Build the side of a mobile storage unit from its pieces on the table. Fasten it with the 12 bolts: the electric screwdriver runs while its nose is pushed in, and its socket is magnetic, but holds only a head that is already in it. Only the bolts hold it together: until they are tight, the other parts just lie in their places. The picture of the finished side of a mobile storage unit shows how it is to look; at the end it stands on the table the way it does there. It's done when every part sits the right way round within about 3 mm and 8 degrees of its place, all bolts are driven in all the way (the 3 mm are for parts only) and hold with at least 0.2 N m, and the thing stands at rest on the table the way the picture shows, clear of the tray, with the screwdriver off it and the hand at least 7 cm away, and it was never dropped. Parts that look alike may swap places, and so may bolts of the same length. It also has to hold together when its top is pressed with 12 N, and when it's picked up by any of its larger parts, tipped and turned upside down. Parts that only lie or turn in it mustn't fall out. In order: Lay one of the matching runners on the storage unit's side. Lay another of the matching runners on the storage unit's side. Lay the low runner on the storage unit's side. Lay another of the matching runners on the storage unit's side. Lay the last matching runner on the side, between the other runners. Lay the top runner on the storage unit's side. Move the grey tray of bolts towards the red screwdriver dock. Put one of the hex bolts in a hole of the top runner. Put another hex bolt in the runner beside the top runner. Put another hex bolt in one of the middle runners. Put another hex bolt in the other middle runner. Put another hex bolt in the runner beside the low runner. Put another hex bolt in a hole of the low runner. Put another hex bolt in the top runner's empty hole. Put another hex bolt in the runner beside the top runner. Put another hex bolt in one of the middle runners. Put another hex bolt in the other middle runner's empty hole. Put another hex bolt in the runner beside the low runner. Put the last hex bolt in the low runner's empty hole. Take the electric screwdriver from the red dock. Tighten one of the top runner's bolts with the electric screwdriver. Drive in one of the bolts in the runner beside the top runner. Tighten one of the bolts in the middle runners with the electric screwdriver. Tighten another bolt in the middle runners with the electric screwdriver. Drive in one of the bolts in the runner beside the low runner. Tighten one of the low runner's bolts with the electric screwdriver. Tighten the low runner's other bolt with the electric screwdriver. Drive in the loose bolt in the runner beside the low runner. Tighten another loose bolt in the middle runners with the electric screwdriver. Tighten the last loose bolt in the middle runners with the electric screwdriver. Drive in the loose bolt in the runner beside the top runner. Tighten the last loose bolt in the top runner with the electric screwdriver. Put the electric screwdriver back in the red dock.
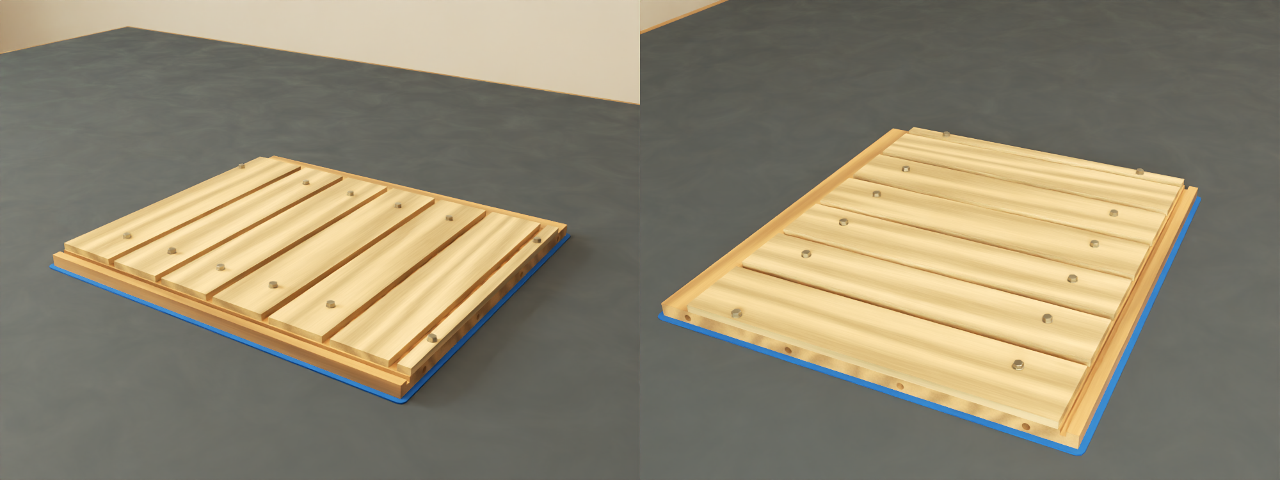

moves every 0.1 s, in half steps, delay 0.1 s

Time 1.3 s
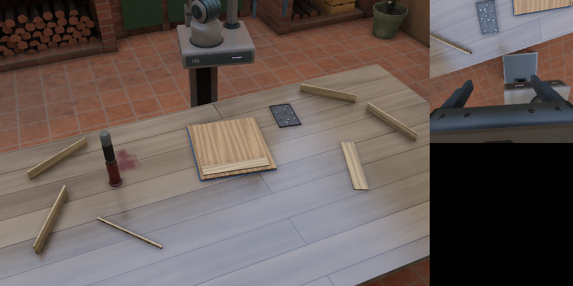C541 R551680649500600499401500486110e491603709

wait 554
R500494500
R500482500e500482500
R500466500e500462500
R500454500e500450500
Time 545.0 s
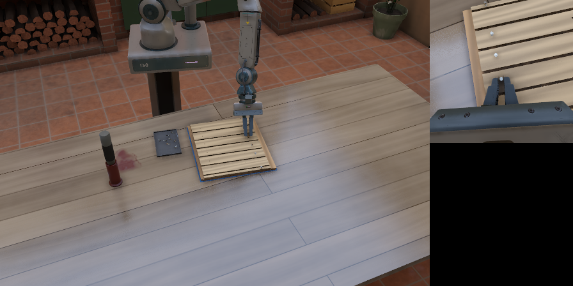C541 R531767567504586449400500493010e524640640

hold
hold
hold
hold
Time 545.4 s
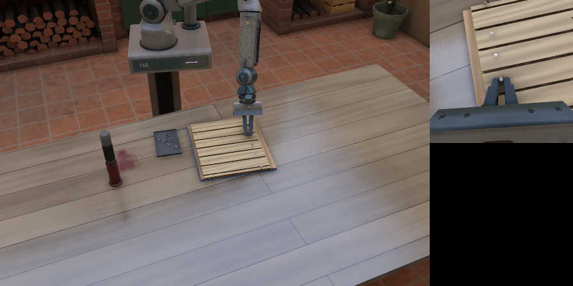C541 R531767567504586449400500493010e524640640

hold
hold
hold
hold
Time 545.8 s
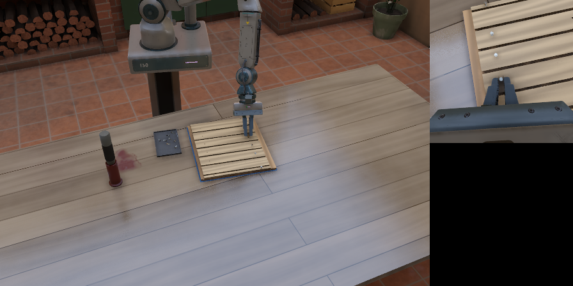C541 R531767567504586449400500493010e524640640

hold
hold
hold
hold
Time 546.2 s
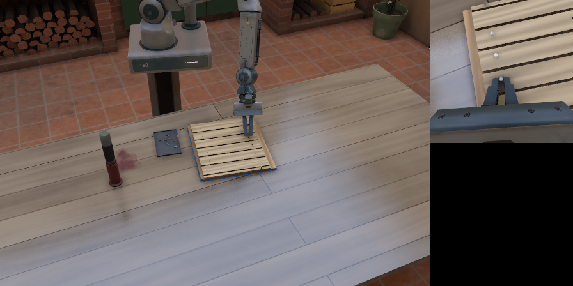C541 R531767567504586449400500493010e524640640

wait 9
R500500500
R500496500
R493490500504502501500
R478480497512504501500
R460476491519504501500
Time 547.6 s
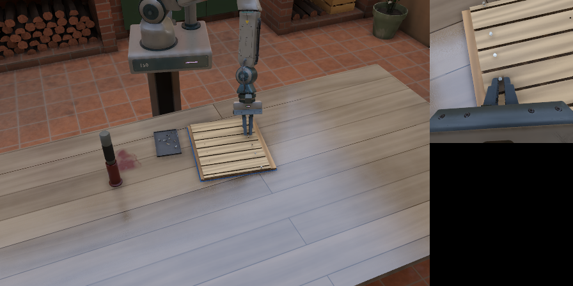C541 R529765567503588452400500494010e521635636

R436478490530506502500
R422480490540510501500
R415486489543512501500
R415490489544510499500e365470372
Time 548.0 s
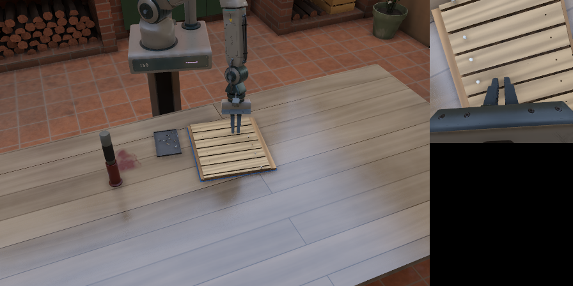C541 R513761565499597476400499501010e499622610

R412494490548510497500
R408496489551512497500e359506394
R402496487554514496500
R402498490555514494500
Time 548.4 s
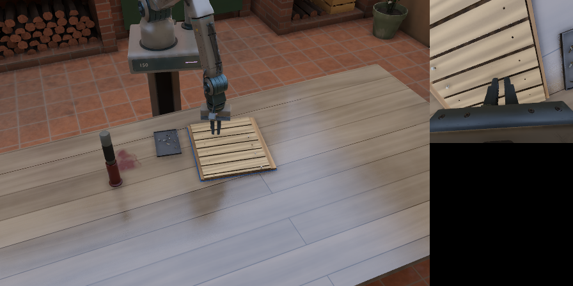C541 R493759563500599513400499510010e470623587

R400500489555514492500
R400504489555514492500
R404510487553512491500
R410516486550512491500
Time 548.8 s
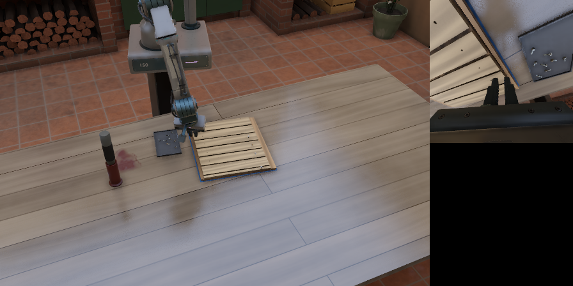C541 R472760560509586550402499519010e447636574

R421522487546512490500
R434528490538510490500
R453526494526506494500
R472516498515504496500
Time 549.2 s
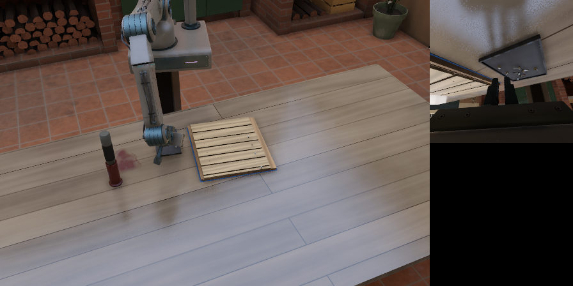C541 R457765558519568571403499526010e435656567

R488506499
R497502500502500501500
R500500500
hold
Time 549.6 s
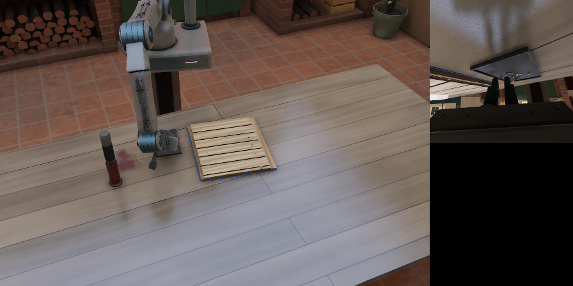C541 R456766558519565573404499527010e434659567

hold
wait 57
R501502506500502500500
R503504509500504500500
R504504512500506500500
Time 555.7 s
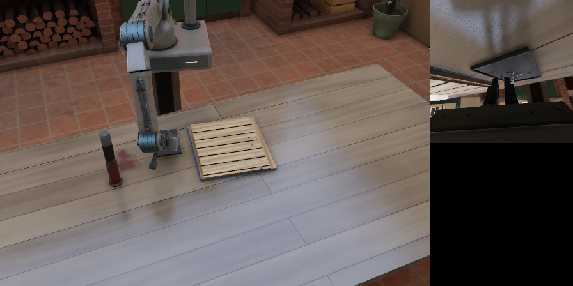C541 R456766558520566573404499528010e434658567

R504504515500506500500
R503504519500506500500
R503504519500506500500
R502504514
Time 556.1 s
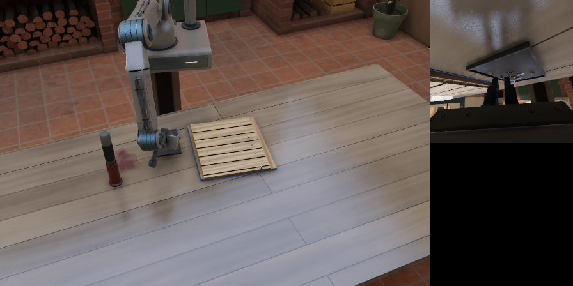C541 R457767562523566572405499532010e433656567

R500504507500502500500
R499502504
R500502503
R500504503
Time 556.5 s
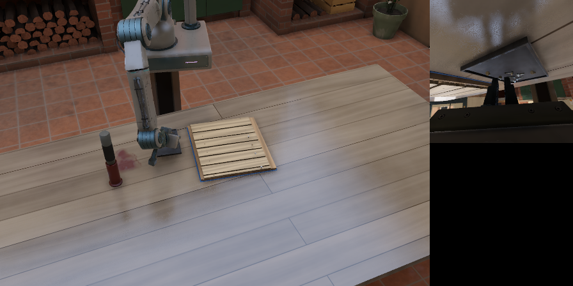C541 R457768563524566572406499533010e432656567

R502506504
R500504503
R500504503
hold
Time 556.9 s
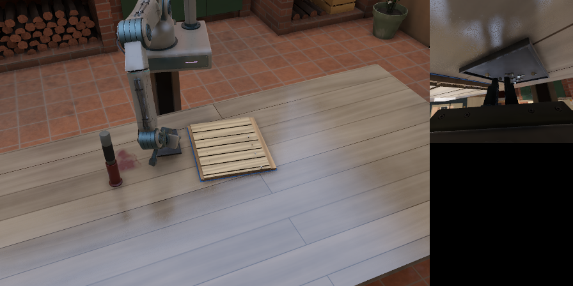C541 R457769564524565572406499533010e432657567

R500502503500500500496
hold
R500502500
R500502500500500500497
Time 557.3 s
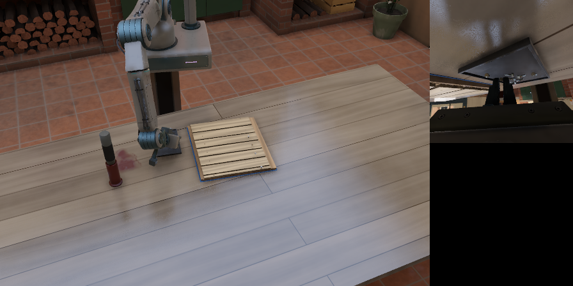C541 R457769564524565572406499533007e432657567

hold
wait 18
R500500500
R500496500
R509486501494500501500
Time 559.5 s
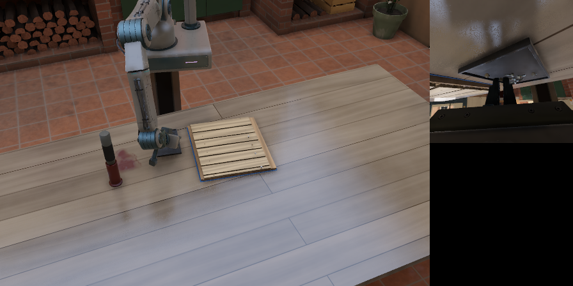C541 R457769564524565572406499533006e432657567

R523472506488500504500
R545464509478498507500
R564462510468496512500
R577466512458496515500
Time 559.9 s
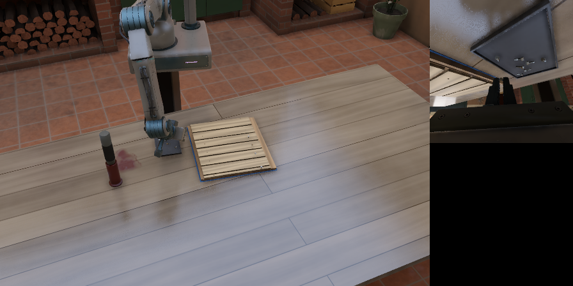C541 R466762566520577560405499532006e439641571

R586476513453496516500
R590486514451496515500
R593492516450496516500
R591498520451496515500
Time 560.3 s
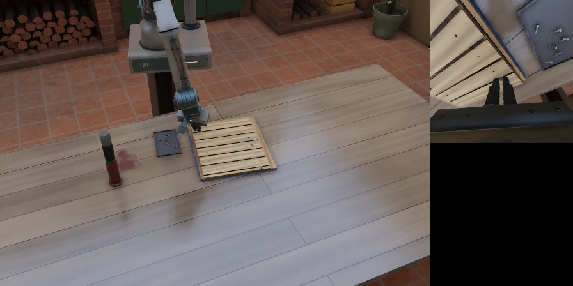C541 R486759569508595529404499529006e460623583

R587502522452496513500
R581504520455496512500
R578502518458496512500
R576500517460496511500
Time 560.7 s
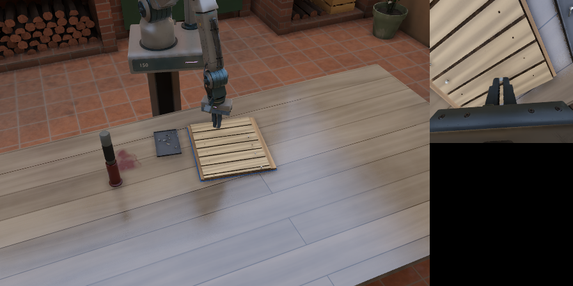C541 R504759574499600496404500527006e488618602

R572502516462496510500
R569506514462498510500
R567506512462498510500
R565510511462496510500
